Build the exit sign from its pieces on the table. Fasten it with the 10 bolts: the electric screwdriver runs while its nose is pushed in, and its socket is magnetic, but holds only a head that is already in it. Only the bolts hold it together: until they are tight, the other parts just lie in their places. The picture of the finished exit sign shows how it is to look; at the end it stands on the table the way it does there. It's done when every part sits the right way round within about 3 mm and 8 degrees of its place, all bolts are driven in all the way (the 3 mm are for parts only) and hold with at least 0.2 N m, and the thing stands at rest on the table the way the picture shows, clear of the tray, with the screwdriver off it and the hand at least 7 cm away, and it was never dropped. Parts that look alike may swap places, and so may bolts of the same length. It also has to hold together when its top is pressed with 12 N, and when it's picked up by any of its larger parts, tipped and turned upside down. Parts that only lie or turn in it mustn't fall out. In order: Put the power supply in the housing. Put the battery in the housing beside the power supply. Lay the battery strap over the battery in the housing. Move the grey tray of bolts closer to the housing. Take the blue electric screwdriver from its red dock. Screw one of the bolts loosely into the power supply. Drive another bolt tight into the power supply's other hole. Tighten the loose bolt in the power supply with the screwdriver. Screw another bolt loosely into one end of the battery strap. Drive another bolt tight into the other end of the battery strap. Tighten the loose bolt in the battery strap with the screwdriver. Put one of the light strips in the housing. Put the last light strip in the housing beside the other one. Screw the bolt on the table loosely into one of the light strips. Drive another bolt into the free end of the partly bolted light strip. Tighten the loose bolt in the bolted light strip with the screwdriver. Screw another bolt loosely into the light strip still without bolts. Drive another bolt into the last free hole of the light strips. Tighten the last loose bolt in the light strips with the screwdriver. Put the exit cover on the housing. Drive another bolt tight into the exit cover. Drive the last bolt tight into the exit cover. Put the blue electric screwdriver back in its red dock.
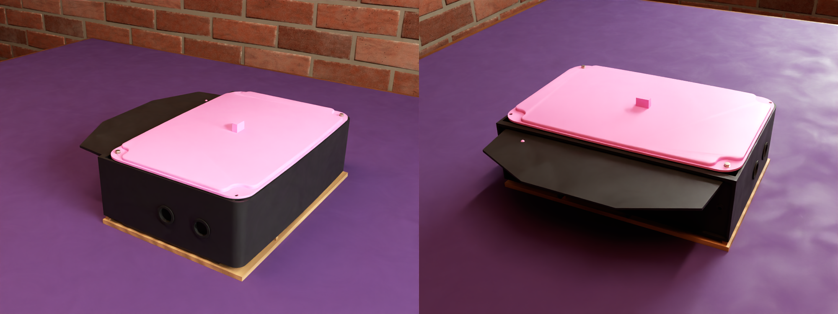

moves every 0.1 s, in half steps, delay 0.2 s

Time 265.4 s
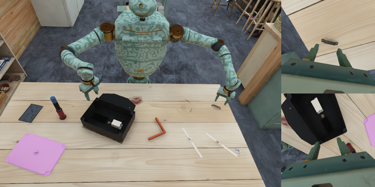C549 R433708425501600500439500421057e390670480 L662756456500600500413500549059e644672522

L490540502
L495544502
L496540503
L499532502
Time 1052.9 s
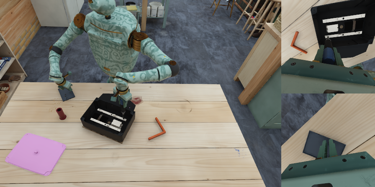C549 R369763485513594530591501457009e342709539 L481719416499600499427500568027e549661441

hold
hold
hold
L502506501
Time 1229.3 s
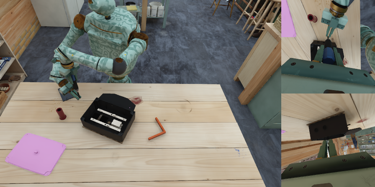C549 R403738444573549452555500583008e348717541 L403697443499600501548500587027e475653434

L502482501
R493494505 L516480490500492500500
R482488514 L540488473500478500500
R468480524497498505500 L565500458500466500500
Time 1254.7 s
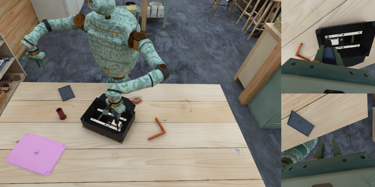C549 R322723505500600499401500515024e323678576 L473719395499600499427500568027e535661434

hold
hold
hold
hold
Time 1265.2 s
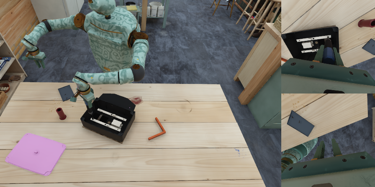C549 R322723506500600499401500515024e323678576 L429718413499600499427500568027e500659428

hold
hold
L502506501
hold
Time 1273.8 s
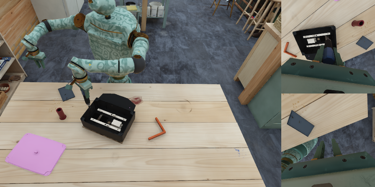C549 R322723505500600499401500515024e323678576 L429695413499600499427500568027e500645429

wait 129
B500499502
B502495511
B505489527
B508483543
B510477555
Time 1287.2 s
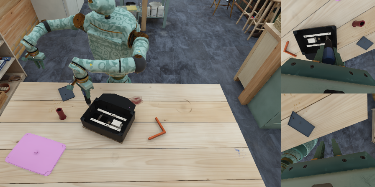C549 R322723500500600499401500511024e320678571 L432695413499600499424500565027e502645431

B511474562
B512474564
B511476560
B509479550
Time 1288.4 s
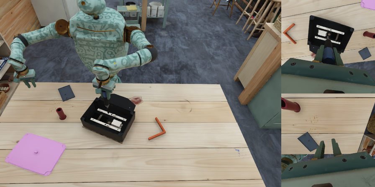C549 R326723449500600499405500470024e296678516 L462695413499600499404500529027e518645457

B503471561
B502474553
B501480540
L501496503 B501488523
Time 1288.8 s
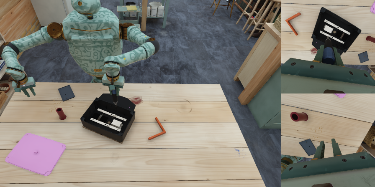C549 R332723433500600499411500455024e292678492 L472695419499600499401500514027e521645473

B500494512
B498493516
B496486531
B494479546
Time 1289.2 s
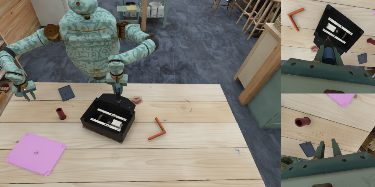C549 R335723427500600499414500450024e291678483 L476695422499600499400499507027e521645479

B493474557
B493472563
B494472563
B494475556
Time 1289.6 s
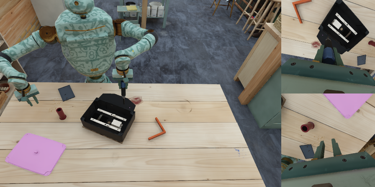C549 R345723417500600499423500436024e293678464 L484695435500600499400500491027e520645498

B494479546
B496486530
B498493514
B497495512
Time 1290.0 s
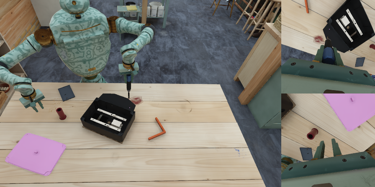C549 R354723409501600500433500426024e296678449 L490694446500600498403500477027e517645514

B494491525
B490484541
B486479553
B484476560
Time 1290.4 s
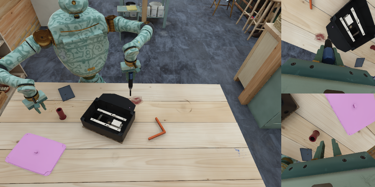C549 R361723406500600500439500421024e299678442 L493695454500600499405499470027e514645524

B484475563
B485476560
B487480550
B490485537
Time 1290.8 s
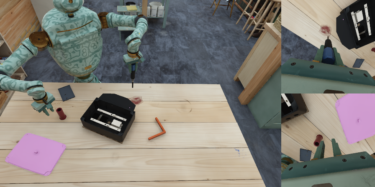C549 R374723403501600500454500411024e307678427 L495695474500600498412500453027e503645546

B495492520
hold
hold
hold
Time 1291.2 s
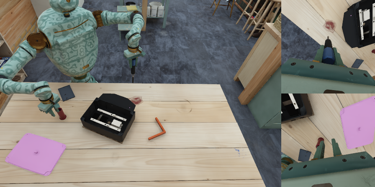C549 R380723402501600500461500408024e311678421 L496695482500600499415500447027e498645555

hold
hold
hold
hold
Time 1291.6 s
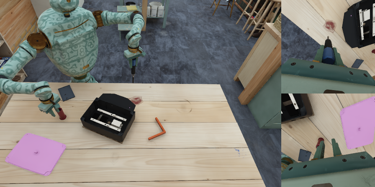C549 R380723402501600500460500408024e311678421 L496695482500600499415500447027e498645554

hold
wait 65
R495502496
R485514481500498500500
R470528461500496500500
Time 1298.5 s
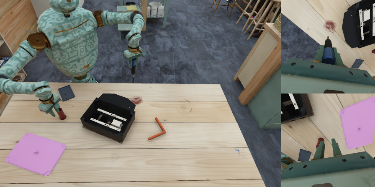C549 R380723402501600500460500408024e311678421 L496695482500600499415500447027e498645554

R458540444500496500500
R449548432500496500500
R447550427500494500500
R448552425498494499504
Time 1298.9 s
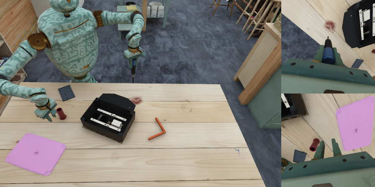C549 R372731392500600500463501407024e308679423 L496695482500600499415500447027e498645554

R445554426498494499500
R442554427498494499497
R444554423498494499500
R448552425498494499500
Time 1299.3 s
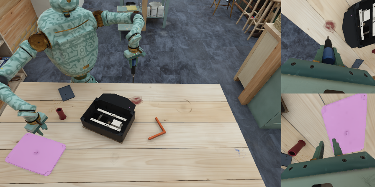C549 R360743376500600501467501406028e308683424 L496695482500600499415500447027e498645555

R457540439
R468526457497498501500
R484512479
R496502494
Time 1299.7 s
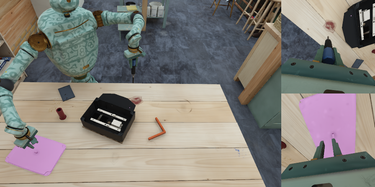C549 R349753361501600502471502404025e315688423 L496695481500600499415500447027e498645554

hold
hold
hold
hold
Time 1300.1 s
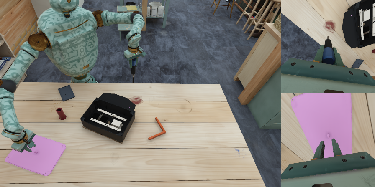C549 R348754360501600501471501404025e315689423 L496695482500600499415500447027e498645554

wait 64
R499500502
R500516500
R498532499498498499500
R500542500
R502544501
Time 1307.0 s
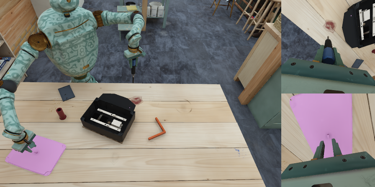C549 R348757360501600500471500404025e316690423 L496695482500600499415500447027e498645554

R499538502498500499500
R499530502
R499522502
R500516500
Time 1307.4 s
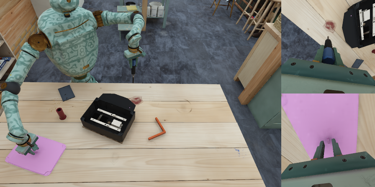C549 R349767360501600500472500404025e319694424 L496695482500600499415500447027e498645554

R498508499
hold
R499498502
R499498502500500500475
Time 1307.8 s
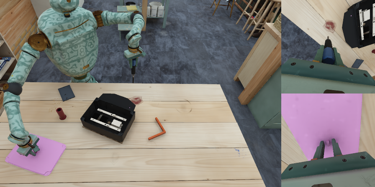C549 R348768360501600500472500404025e320695424 L496695482500600499415500447027e498645554

hold
hold
hold
hold
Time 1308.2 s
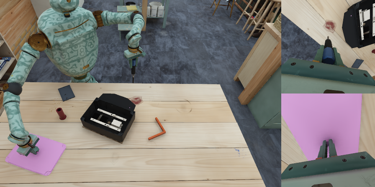C549 R348768360501600500472500404008e320695424 L496695482500600499415500447027e498645554

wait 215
R500496500 L497496501500502500500
R500484500 L481496493502518501500
R500468500 L464496482504534502500
R498440499 L469496485502528501500
R503414499 L487496496
R507398504500496500500
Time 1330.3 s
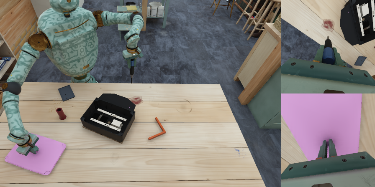C549 R349764360501600499472500404008e317692423 L491694479500600500408500461027e497645551

R513398509501488498500
R536418522501468498500
R562446537500448500500
R580470546500434500500
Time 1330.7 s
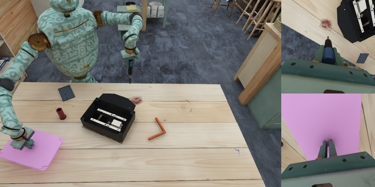C549 R353741362502600499483500401008e313684422 L490694479500600500407500463027e497645551

R589488550503426499500
R592496550501424498500
R592498550498426499500
R592500550500426500500
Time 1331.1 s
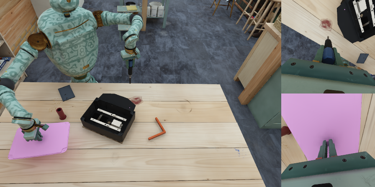C549 R369738370502600501530500405008e319687421 L490694479500600500407500463027e497645551

R592500550500426500500
R592500550499426497500
R589498550499426497500
R588498552498426499500e571526506
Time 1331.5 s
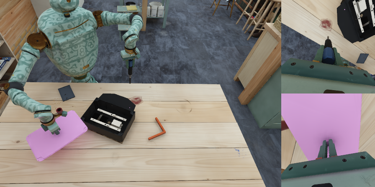C549 R392738382501600501581500442008e331693420 L490694479500600500407500463027e497645551

R589498550498428499500
R587498550498428499500
R584498550498426499500
R587498550498426499500
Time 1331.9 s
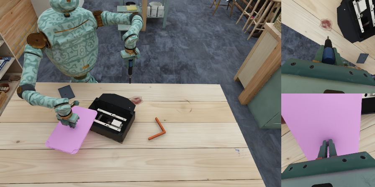C549 R412739392500600501600500495008e347697421 L490694479500600500407500463027e497645551

R592498550499426497500
R589498550498428499500
R588496552498426499500
R590496553498426499500
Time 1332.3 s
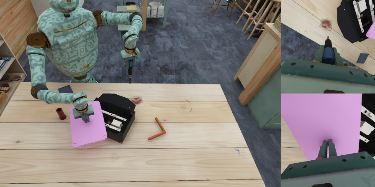C549 R430739401500600501590499544008e365699426 L490694479500600500407500463027e497645551

R586498551496430498500
R573500542497442496500
R552500530499456497500
R528498516501476498500
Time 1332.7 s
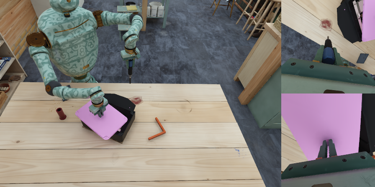C549 R450739412500600500553501585008e382697433 L490694479500600500407500463027e497645551

hold
R499498502
hold
R499498502498500499500
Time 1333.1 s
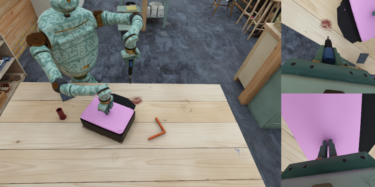C549 R455739415500600500540500592008e385696435 L490694479500600500407500463027e497645551

hold
R498498499500500500500
hold
hold
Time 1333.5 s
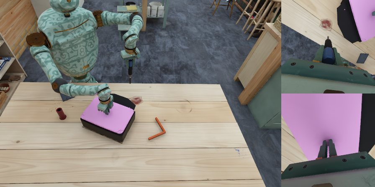C549 R455739415500600499540501592008e385696435 L490694479499600500407500463027e497645551

hold
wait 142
R499502502499500502500
R497512501499498502500
R497516501
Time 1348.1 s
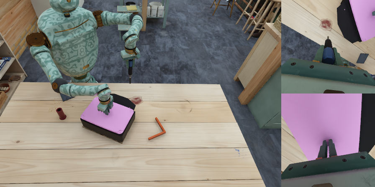C549 R455739415500600499540501592008e385696435 L490694479500600500407500463027e497645551

R497516501
R499510502502500501500
R499506502
R500502500
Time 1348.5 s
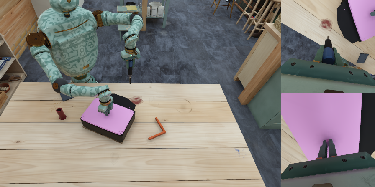C549 R455743415499600499539501592008e385697436 L490694479500600500407500463027e497645551

hold
hold
hold
hold
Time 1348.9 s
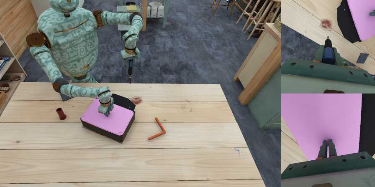C549 R455744415499600500539500592008e386697436 L490694479499600500407500463027e497645551

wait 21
R499498502498500499519
hold
R497500501
R497490501
R499474502e506496501
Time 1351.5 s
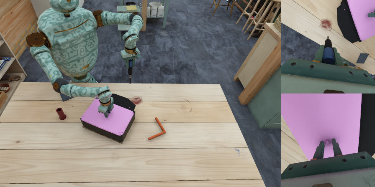C549 R455744415499600499539501592027e385698436 L490694479500600500407500463027e497645551

R500462500
R497460501
R497470501
hold
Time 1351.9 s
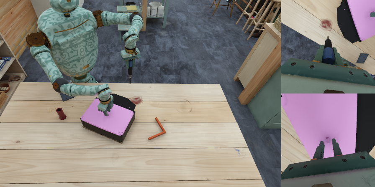C549 R455737415499600499539501592027e386696435 L490694479499600500407500463027e497645551

hold
hold
hold
hold
hold
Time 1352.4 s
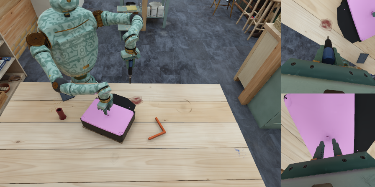C549 R455736415499600499539501592027e386695435 L490694479500600500407500463027e497645551

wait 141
B501502493
B503507479
B505513464
B506517451
R500498500 B508520441
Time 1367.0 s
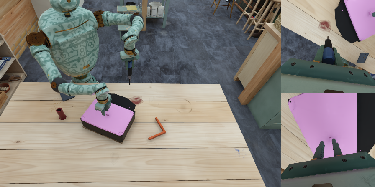C549 R449735412499600499544501590027e382695436 L489694473500600500405500468027e500645544

B509522434
B510523430
B510523431
B509521437
